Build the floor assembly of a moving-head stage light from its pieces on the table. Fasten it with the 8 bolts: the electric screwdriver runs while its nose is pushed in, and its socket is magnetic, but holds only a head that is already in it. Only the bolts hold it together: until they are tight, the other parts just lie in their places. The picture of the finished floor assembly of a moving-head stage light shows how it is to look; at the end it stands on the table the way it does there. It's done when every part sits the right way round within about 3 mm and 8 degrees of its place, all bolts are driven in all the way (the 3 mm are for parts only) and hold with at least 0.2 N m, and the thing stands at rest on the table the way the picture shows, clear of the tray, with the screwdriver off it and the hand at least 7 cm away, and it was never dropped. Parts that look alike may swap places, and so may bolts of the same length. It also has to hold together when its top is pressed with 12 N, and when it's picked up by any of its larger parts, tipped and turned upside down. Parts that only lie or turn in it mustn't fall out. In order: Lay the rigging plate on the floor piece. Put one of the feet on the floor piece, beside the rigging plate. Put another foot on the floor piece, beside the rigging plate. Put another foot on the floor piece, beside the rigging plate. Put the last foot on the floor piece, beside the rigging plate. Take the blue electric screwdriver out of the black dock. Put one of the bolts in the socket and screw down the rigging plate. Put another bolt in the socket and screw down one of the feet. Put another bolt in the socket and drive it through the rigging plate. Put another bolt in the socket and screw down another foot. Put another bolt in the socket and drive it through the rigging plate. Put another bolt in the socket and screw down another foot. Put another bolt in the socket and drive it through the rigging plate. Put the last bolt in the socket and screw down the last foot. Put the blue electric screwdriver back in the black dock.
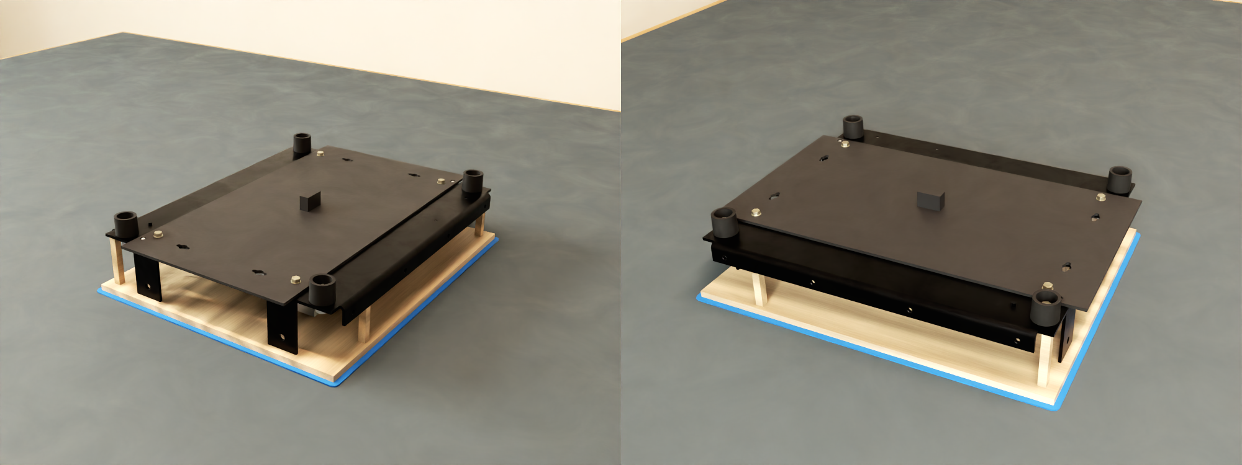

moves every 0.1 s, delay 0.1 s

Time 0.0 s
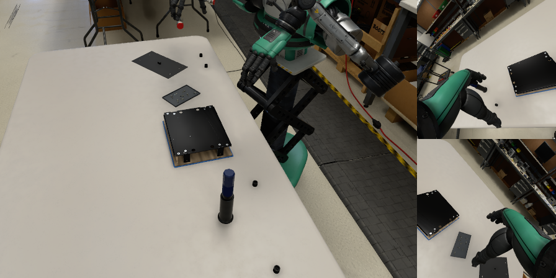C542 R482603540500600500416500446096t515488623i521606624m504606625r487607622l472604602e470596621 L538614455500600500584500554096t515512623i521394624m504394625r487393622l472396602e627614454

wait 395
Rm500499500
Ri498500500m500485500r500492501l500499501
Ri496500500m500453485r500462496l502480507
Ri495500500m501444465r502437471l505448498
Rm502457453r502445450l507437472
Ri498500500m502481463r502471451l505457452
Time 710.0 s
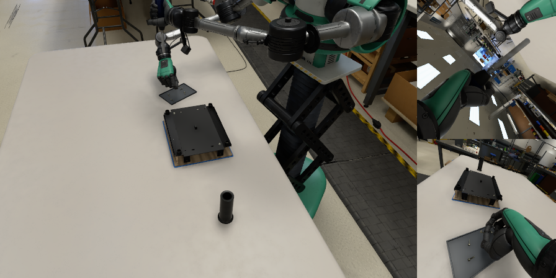C542 R463685543538591484490487401000t518540605i520552607m506545563r490543556l478542551e519627605 L441601528401506514485488402000t535436602i520462567m505463567r491467563l478468560e551583447

R497485495492507488500
R496485495492507487500 Lm500491492
R496486495492508486500 Ll500490486
R497488495491508486500
R497488495491508487500
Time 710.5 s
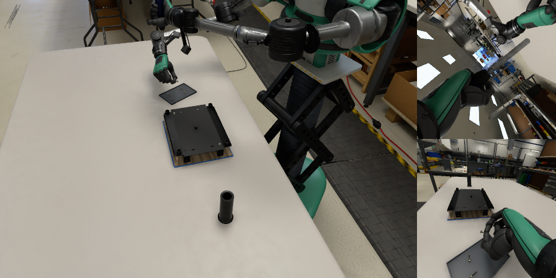C542 R462678540553578467474477406000t518540605i520552607m506545563r490543556l478542551e517628601 L441601528401506514485488402000t535436602i520462567m506463567r491467563l478468560e551583447

R497488495492508487500
R497488496492508486500
R497488496491508486500
R497489495491508486500
R498489496492508487500
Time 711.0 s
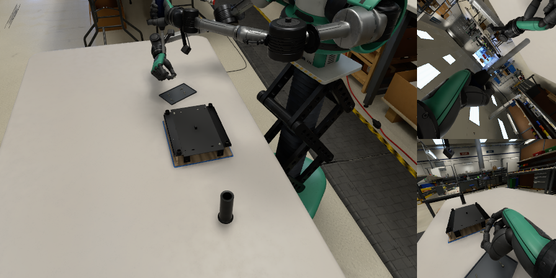C542 R461672537564557448455472415000t518540605i520552607m506545563r490543556l478542551e517630597 L441601528401506514485488402000t535436602i520462567m506463567r491467563l478468560e551583447

R499490496492508487500
R499490496491508486500e504504501
R498490495491508486500
R498489496492508486500t501505498
R498488496492508487500 Ll499490487
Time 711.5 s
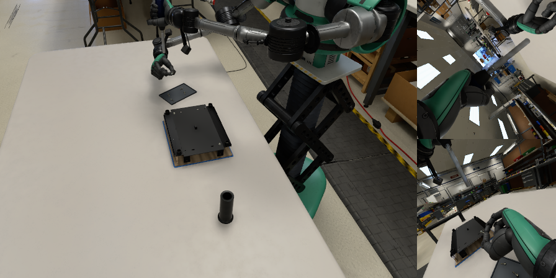C542 R460665534566532432437474427000t518540605i520552607m506545563r490543556l478542551e519633597 L441601528401506514485488402000t535436602i520462567m506463567r491467563l478468560e551583447

R498489495491508487500i500496498
R498489495491508486500
R499489495491508486500
R499489495491508487500
R499488494491508487500
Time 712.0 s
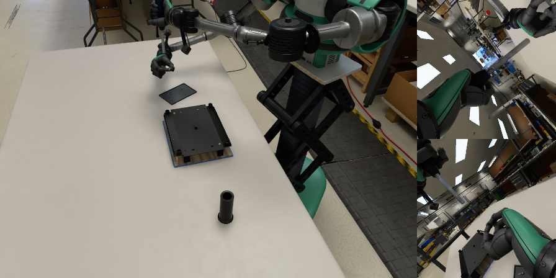C542 R458658531559502419421482442000t518540606i520552608m506545563r490543556l478542551e526637598 L441601528401506514485488402000t535436602i520462567m506463567r491467563l478468560e551583447

R499486494492508486500
R500486494492508487500
R500486494492508488500
R500486494493507489500e518510498
R499486494494506490500
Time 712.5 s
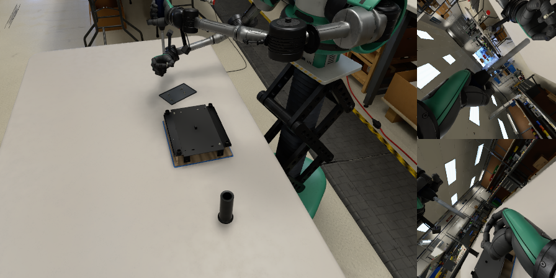C542 R457650528546480413411494455000t518540606i520552608m506545563r490543556l478542551e535642599 L441601528401506514485488402000t535436602i520462567m506463567r491467563l478468560e551583447

R499487495494505491500
R499488495495504493500
R499489495496504494500
R499489496497503495500
R500491498498502497500
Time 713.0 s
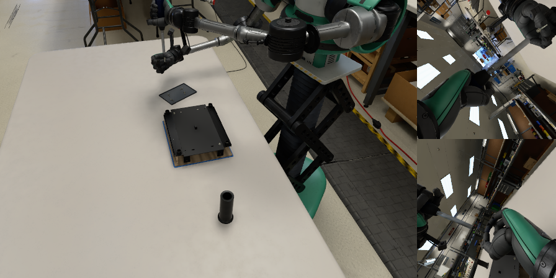C542 R456644525537469412408501461000t518540606i520552608m506545563r490543556l478542551e540644599 L441601528401506514485488402000t535436602i520462567m506463567r491467563l478468560e551583447

R500492499499501499500
R500494499
hold
hold
Lm499491491
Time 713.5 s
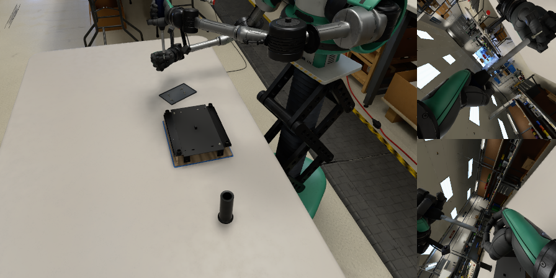C542 R456642525536468412408502461000t518540606i520552608m506545563r490543556l478542551e541644599 L441601528401506514485488402000t535436602i520462567m505463567r491467563l478468560e551583447

hold
hold
Rt502504498
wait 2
Lm500491492
hold
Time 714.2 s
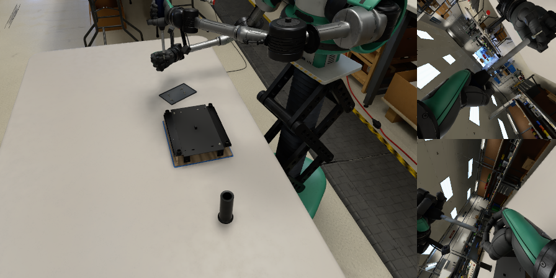C542 R456642525536468412408502461000t519540606i520552608m506545563r490543556l478542551e541644599 L441601528401506514485488402000t535436602i520462567m505463567r491467563l478468560e551583447

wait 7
Ll500490486
Rt500505497
hold
hold
hold
hold
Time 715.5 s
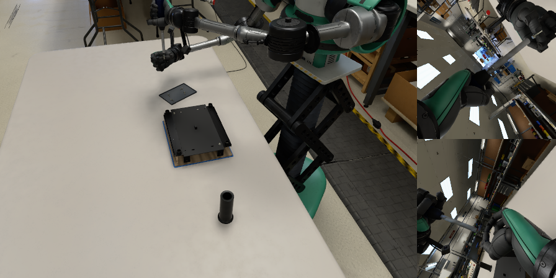C542 R456642525536468412408502461000t519540606i520552608m506545563r490543556l478542551e541644599 L441601528401506514485488402000t535436602i520462567m505463567r491467563l478468560e551583447

hold
hold
hold
hold
Ll499490486
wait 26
Lm500491491
R501499500500499500500 L501499501500503500500
R501498500500498500500 L501499502500506500500i500493493l500490487
R501497499500495500500 L500499505500512500500
R501497499500493500500 L500499507500516499500
R500498500500494500500 L501499506500515499500
R500499500500496500500 L502499504500510500500
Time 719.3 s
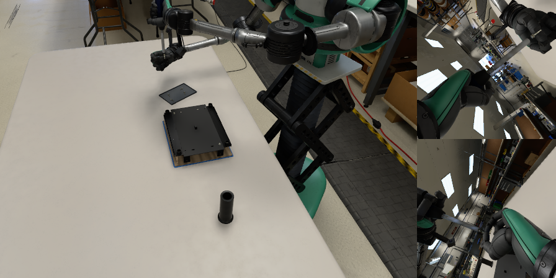C542 R457641525542468415411502455000t519540606i520552608m506545563r490543556l478542551e537643599 L441601531405506532468488406000t535436602i520462567m506463567r491467563l478468560e549586450

R501499500500498500500 Li501493492
hold
R501499500
hold
hold
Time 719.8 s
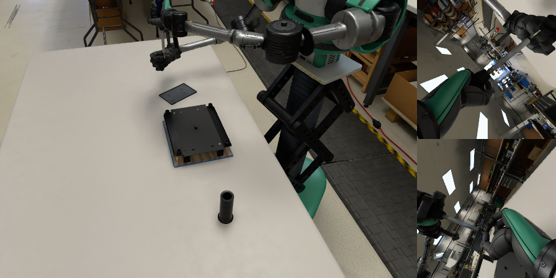C542 R457641525544468416412502452000t519540606i520552608m506545563r490543556l478542551e536642599 L442601532407505538462488408000t535436602i520462567m506463567r491467563l478468560e549587451

Lm500491492
Ll499490487
hold
Rt500504497
Li501493492
hold
Rt500505498
hold
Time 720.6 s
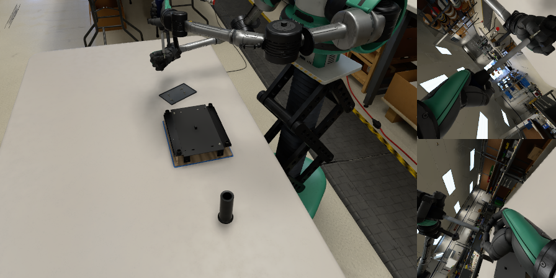C542 R457641525544468416412502452000t519540606i520552608m506545563r490543556l478542551e536642599 L442601532407505537462488408000t535436602i520462567m506463567r491467563l478468560e549587451

hold
Ri500495497
hold
hold
hold
